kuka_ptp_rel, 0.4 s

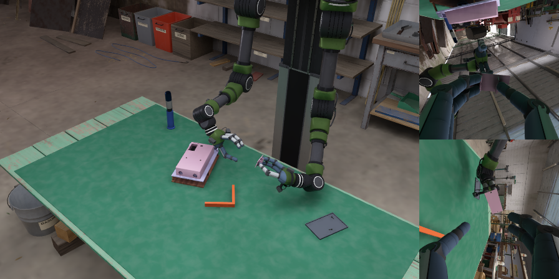R joints -10 4 88 36 -85 -85, 485 48 202, -2 97 -23, -7 23 97, 65, tips 0 -42 145, 12 41 146, -12 41 147. L joints 28 0 53 125 -81 136, 461 172 187, 24 -93 29, 92 31 22, 26, tips 0 22 144, 12 -22 146, -12 -22 146. Torso joints 734. Base. Camera 1633 961 1231, -61 -57 -55, -68 73 -1

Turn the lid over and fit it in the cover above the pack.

R: PTP_REL {A1 -4.95, A2 4.26, A3 -4.86, A4 -0.15, A5 2.68, A6 -9.81}
R: GRIP(65.7)
L: PTP_REL {A1 0.00, A2 -0.04, A3 0.07, A4 0.00, A5 0.01, A6 0.01}
L: GRIP(11.4)
